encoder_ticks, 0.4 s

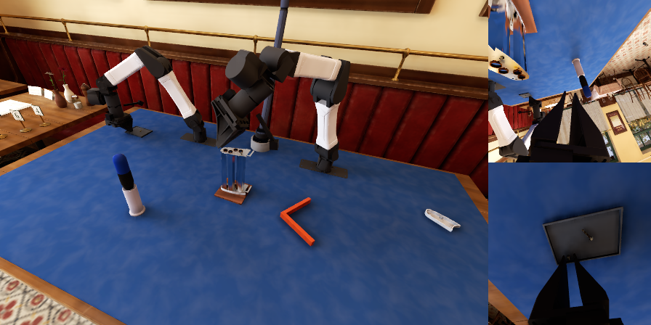R joints -70 27 94 59 90 -66, 145 -656 21, 0 0 -100, 8 100 0, 15. L joints 35 20 60 62 66 -61, 432 -1 250, 23 -66 -72, 92 -10 39, 14. Camera 900 226 560, -77 -26 -58, -35 94 4
1247,2359,3112,2722,3070,1297,15,2446,2278,2725,2751,2800,1355,14

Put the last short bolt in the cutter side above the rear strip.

1226,2346,3103,2747,3092,1679,15,2446,2278,2725,2751,2800,1355,14
